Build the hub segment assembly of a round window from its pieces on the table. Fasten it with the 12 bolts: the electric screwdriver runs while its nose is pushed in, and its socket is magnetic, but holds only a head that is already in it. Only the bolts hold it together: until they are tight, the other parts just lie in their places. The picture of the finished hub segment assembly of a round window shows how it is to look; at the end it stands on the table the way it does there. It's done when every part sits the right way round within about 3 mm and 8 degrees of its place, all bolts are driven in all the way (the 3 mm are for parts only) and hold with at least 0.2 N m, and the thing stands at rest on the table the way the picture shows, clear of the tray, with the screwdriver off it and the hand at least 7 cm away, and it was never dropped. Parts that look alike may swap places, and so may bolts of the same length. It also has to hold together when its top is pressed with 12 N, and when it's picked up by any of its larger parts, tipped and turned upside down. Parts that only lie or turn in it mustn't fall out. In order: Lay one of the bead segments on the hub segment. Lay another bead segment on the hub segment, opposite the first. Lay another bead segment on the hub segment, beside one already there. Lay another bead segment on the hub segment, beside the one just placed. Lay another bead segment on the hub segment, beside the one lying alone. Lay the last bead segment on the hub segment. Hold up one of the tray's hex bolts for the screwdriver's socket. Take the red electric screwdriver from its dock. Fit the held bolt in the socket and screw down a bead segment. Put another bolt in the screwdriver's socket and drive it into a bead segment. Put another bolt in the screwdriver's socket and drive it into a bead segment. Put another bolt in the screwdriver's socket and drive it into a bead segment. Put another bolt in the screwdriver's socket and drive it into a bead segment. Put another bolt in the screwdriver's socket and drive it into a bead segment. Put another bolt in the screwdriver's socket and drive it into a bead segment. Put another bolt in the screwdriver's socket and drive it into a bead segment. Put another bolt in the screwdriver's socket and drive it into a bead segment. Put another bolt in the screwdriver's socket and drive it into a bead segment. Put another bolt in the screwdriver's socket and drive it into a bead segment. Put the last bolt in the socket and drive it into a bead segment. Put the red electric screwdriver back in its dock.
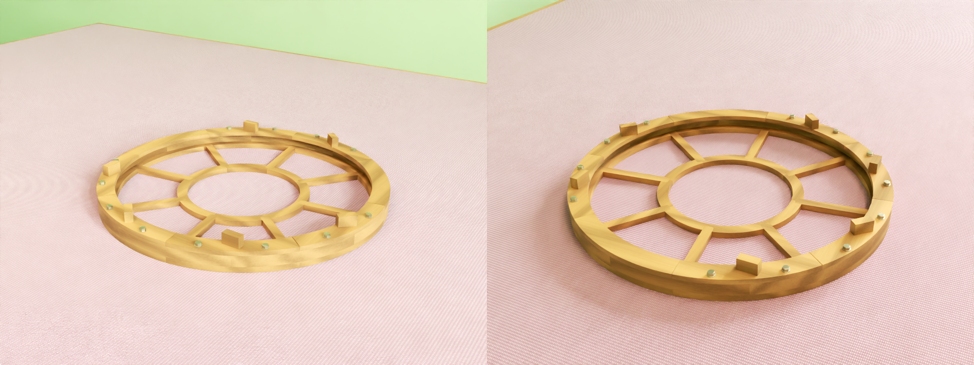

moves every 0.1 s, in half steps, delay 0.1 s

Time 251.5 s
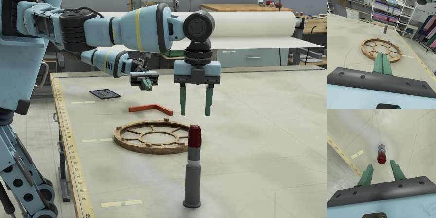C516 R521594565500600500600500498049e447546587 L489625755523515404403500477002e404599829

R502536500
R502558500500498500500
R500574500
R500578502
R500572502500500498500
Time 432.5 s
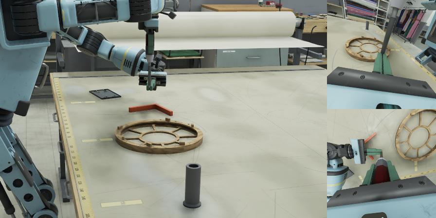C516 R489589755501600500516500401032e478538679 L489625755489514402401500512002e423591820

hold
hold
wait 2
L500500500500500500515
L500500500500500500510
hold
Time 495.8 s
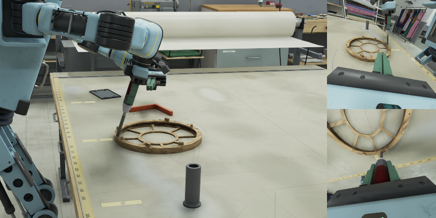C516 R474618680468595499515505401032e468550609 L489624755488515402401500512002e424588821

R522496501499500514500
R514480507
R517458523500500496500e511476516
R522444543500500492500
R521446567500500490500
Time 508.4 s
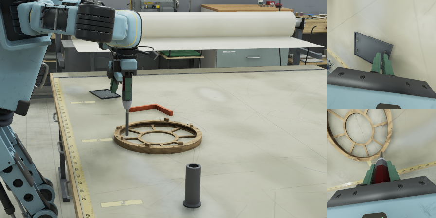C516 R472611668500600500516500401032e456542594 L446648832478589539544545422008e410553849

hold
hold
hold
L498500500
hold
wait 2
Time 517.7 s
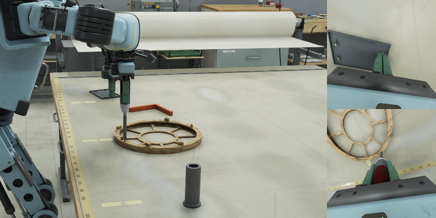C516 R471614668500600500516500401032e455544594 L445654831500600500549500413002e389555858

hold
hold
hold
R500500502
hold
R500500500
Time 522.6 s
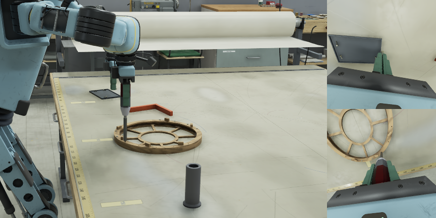C516 R471616668500600500517500401032e456545594 L448644826499599490534491406002e387551858

L528478455474538495500
R498508500 L530480457474538493500
L530484457472538491500
R500508498 L530486457472536489500
R500508498 L528486457473536487500
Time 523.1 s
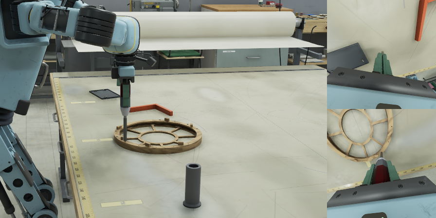C516 R471617668500600499517499401032e456545594 L455637815496594467499467406002e392552857

L528484459473536485500
L528486457473534483500
L528488459473534483500
L526488459473532481500e527518487
R498510498 L528490461471530479500
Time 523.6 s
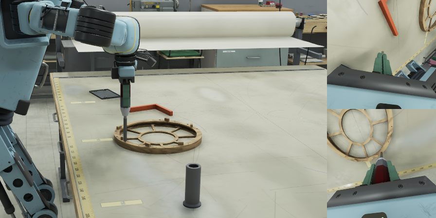C516 R471617668500600500517500401032e456545594 L462634803493584445465447423002e399557854

R498510500 L528492461471530477500
L528490461471530477500
R500510500 L526488461473528475500
L526488463473526473500
L528490463471524473500
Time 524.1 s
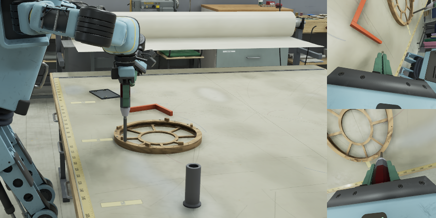C516 R471617668500600499517499401032e456545594 L470631793491568427435441453002e405564849

L530490461471524473500
L530490461471522471500
L530488459471520469500
R500510498 L530488459469518469500
L532488457469516467500
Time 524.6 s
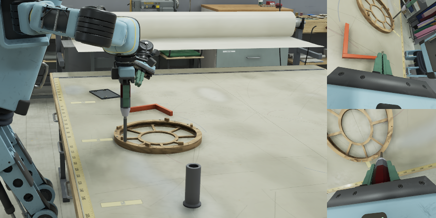C516 R471617668500600499517499401032e456545594 L477628783490549413413453484002e412574842

L532490455471514467500
R498510500 L530490453471514467500
L528490451473512467500
L526492451473508469500
L524492451475508471500e526522457
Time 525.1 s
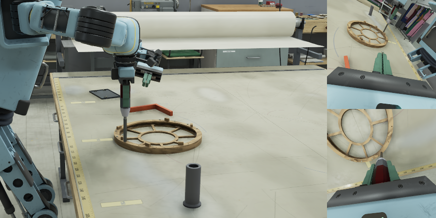C516 R471617668500600499517499401032e456545595 L485625770489527404402480506002e420583830

R498510500 L518496455479506477500
L514498461489502486500
L507500466496500494500
L503502474
L501504480500500500500
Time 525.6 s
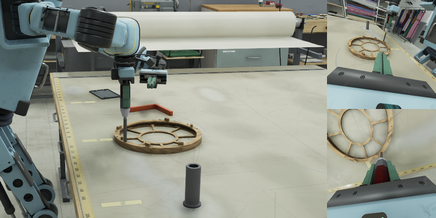C516 R471618668501600499517499401032e456545595 L489624759488514402401500512002e424588822

L499502484
L499502488
hold
hold
hold
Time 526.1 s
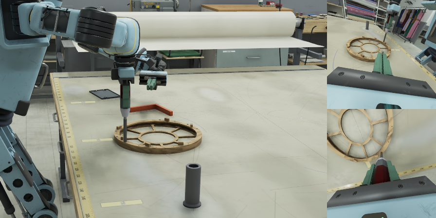C516 R471618668501600499517499401032e456545595 L489624755488514402401500512002e425589821

hold
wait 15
R502506498500502504500
R510500498500502510500
R520498501497500520500
R532500503497500528500
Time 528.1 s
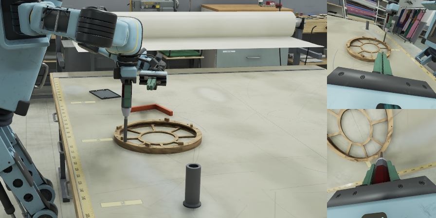C516 R472617668496600499516500401032e456545595 L489624755488514402401500512002e425589821

R538506506495500534500e538494542
R544508506494500538500
R542510506495500536500
R538510506495500532500
R528502505497500522500
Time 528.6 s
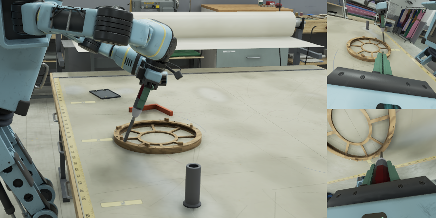C516 R483619669463593494516501401032e466546606 L489624755488515402401500512002e425588821

R516492503
R511474512500500500500
R517452535500500494500
R517442563500500492500
R512446585502500490500e526470553
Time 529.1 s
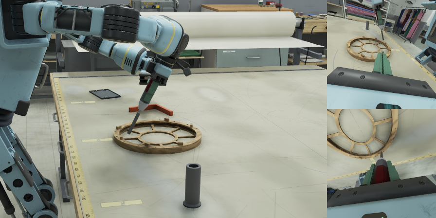C516 R488612675459591494516501401032e471545613 L489624755488514402401500512002e425588821

R508456596503500486500
R506458600503500484500
R502462602503500484500
R502458604503500484500e521470575
R502458604503500482500
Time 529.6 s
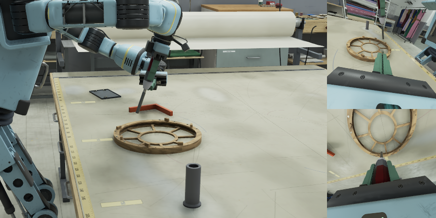C516 R489601701471596496516500401032e478538629 L489624755488514402401499512002e425588820

R500458600503500482500
R502460596503500482500
R502460596503500484500e503470580
R504458598503500484500
R506460598503500484500
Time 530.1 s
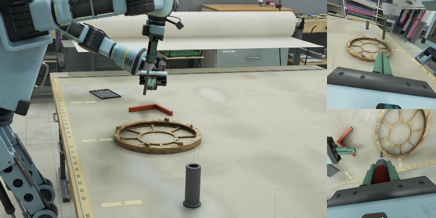C516 R490590727486599498516500401032e481530651 L489624755488514402401499512002e425588820

R506462596503500484500
R502468592503500486500
R499476582502500488500
R499486566502500492500e481490563
R500498544502500496500
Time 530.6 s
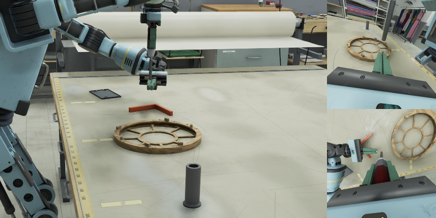C516 R490582752499600499516499401032e477526674 L489624755488514402401500512002e425588820

R501508520
R500514504
hold
R500498500
hold
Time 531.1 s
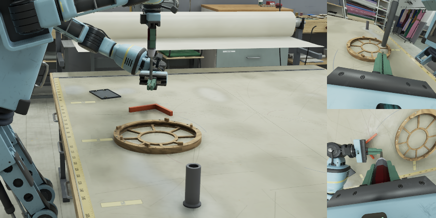C516 R490583756500600500516500401032e476526680 L489624755488514402401500512002e425588820

hold
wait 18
R498502500
R494508498
R494514498
R496516500
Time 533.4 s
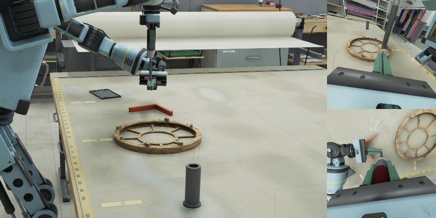C516 R490585756500600500516500401032e476526680 L489624755488514402401500512002e425588820

R498514500 L500498500
R500510500
R500504500500526500500
R500502500500572500500
R500498500500606500500e496482504
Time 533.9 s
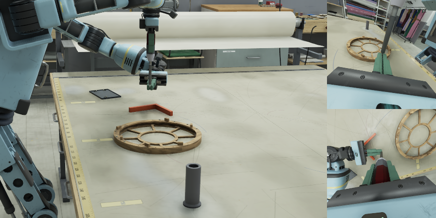C516 R489588756500600500502500400032e476528680 L489624755488515402401499512002e425588820

R500498500500616500500
R498498502500618500500
R498498500500618498500
R498498500500566500500
R500498498500474500500
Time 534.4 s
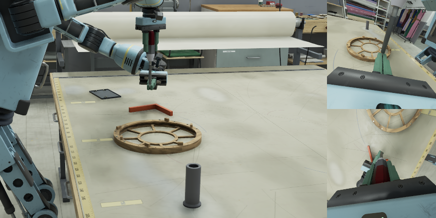C516 R489588756500600500415500447032e475524681 L489624756488515402401500512001e425588820

R500500500500406500500e504510498
R502500500500384500500
R502500500500382500500
R502498500500382500500
R500500500500408500500
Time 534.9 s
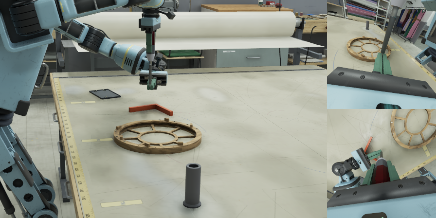C516 R490588756500600500486500401032e476527680 L489624755489515402401500512001e425588821

R500500500500454500500
hold
hold
hold
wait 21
L500500500500500500514
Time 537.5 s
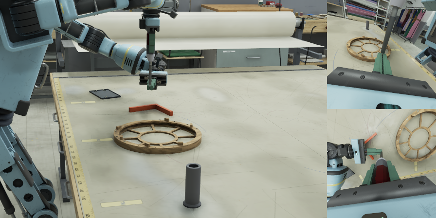C516 R490588756500600500516500401032e477529680 L489624755488515402401499512002e425588821

L500500500500500500510
hold
hold
R498494500 L500500504
R498492500 L499500512
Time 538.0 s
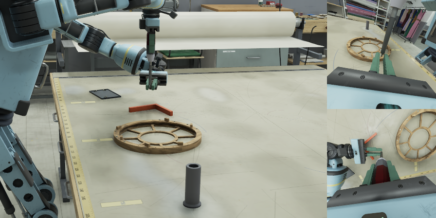C516 R490588756500600500516500401032e477529680 L489624755488515402401499512012e425588821

R498486490e498484490 L495498530502500502500
R497482468 L486498547506498508500
R497486440 L471500563513492521503
R494504414 L453510576521486533500
R494512400 L442512584526482541495
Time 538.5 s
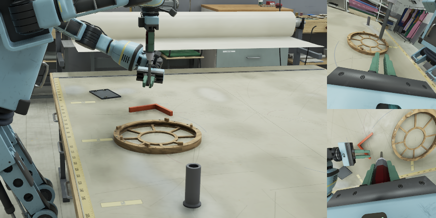C516 R489586747500600500516500401032e478526673 L485624767490520403401488507015e421586827

R494516394 L436514585530478545500
R494518394e502500398 L434516585530474547500e427448579
R492518394 L434514589530470549500
R492518394 L432514589530466549500
R494514394 L432512587530462549500
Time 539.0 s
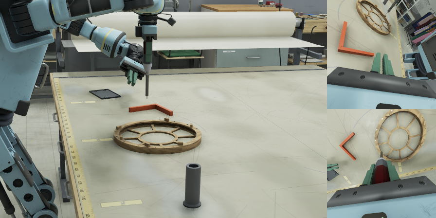C516 R487591719500600500516500401032e479527645 L468628791500544410417450476008e401574848

R494516396 L430514585530458549500
R492516400e470508409 L430514585528454547500
R492516402 L432514585526450545500e419450525
R490518398 L434514585526448543500
R492516396 L438512586524448537500
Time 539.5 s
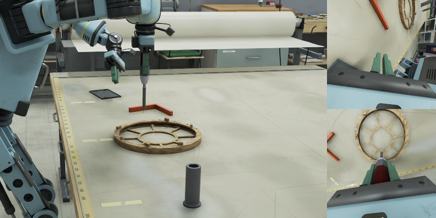C516 R485596691500600501516501401032e472530618 L449632814510568427463435434008e378561859

R492522394 L432524587522448537500
R496518400 L434522589521446531500
R494526408 L434528589519446527500
R493538428 L436534585517450523500
R498544454 L441534580515454519500
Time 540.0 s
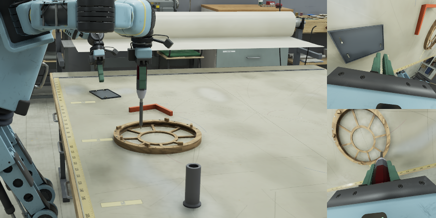C516 R484603665500600500516500401032e456537595 L432638837518585450520447418008e358552860

R501540476 L451536566511462514500
R502528490 L464540547508476508500
R500514496 L481536525504488504500
R500504500 L494528508502494502500
L502518500
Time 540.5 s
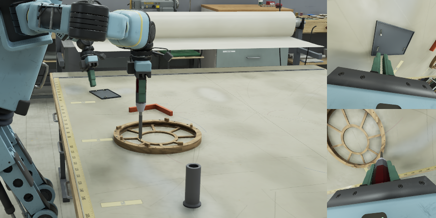C516 R484611660500600500516500401032e452541591 L422648850521590461544456422008e351549859

R500498500
hold
hold
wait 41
R498500500 L500502500
R492504498 L500508502
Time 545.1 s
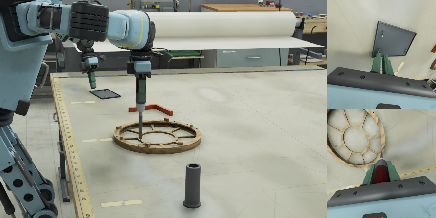C516 R484611660500600500516500401032e452541591 L422649850521590462545456422008e353550859

R488508496 L500514502
R492508496 L500516502
R498508498 L498512502
R500506500 L498508502502500502500
L498504502508500504500
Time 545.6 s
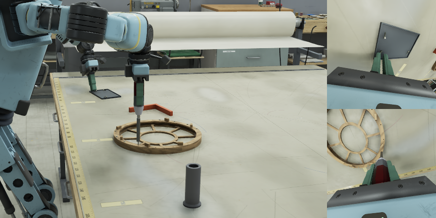C516 R482613659500600500516500401032e451542590 L422652850521590462545457422008e354552859

L498502500518500511500
R500498500 L498504502527500517500
L498504502533500519500
R502498498 L500504502535500517500
R500498498 L500504502533500517500
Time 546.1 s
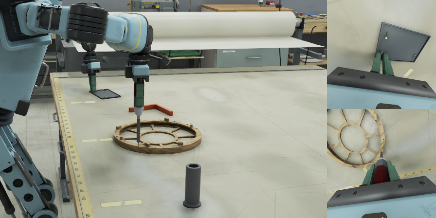C516 R482614659500600500516500401032e451542590 L422653850509598483549481415007e356552860

L500504502527500515500
L502506502518500509500
R498498502 L502506502508500504500
hold
L498504502500500500492
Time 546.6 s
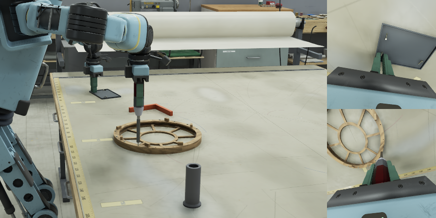C516 R482614659500600500516500401032e451542590 L422654851499600500550500413008e361554860

hold
R500500502
hold
hold
R502500500
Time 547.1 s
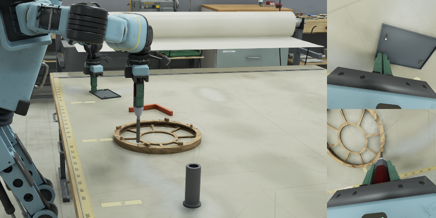C516 R482614659500600500516500401032e451542590 L422654851500600500549500413002e361554860

hold
R500502500 L498504500
hold
hold
hold
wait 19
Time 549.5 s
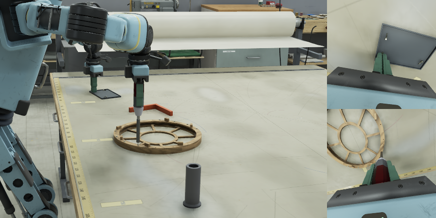C516 R482614659500600500516500401032e451542590 L422654851500600500550500413002e361554860

R500498500
R500496500
hold
hold
R502498502e504492504
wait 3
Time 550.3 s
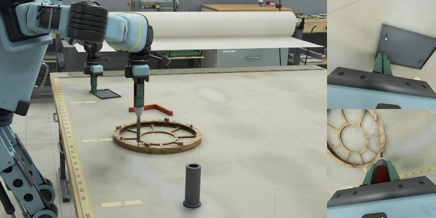C516 R482614659500600500516500401032e451541590 L422654851500600500550500413002e360554860

R498500500
hold
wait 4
R502500500
hold
R500502500
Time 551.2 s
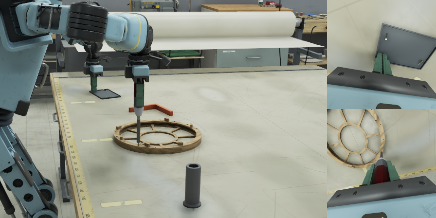C516 R482614659500600500516500401032e451542590 L422654851500600500550500413002e360554860

hold
hold
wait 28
R500502502 L498498500
R500510502 L498488500
R500514500 L504476494498504500500
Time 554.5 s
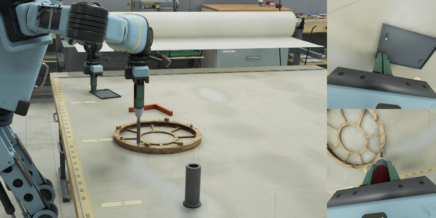C516 R482615659500600500516500401032e451542590 L422653851500600500550501413002e360554860

R498512498 L511468486494508502500
R498512498 L517464477490514502500
R500512498 L525458469486522501500
L532460457480528499500
L540466448476534499500e530498501
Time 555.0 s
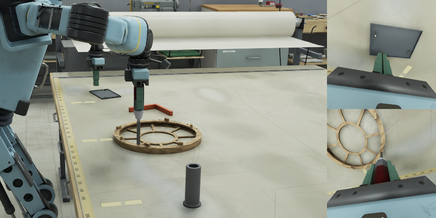C516 R482617659500600500516500401032e451542590 L426644845498600492538493408002e360553860

R500510500 L544472444476536497500
L546474444474538495500
L542482444472538493500
L544480444472538491500
R500508498 L544482444472538489500e546508498
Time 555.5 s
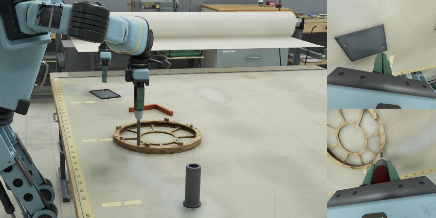C516 R482617659500600500516500401032e452542591 L438637830496595469504469405002e369554860

L544484446473538487500
L542486448473536485500
L540488448471534483500
L538494448471534483500
R498510500 L540494448471534481500
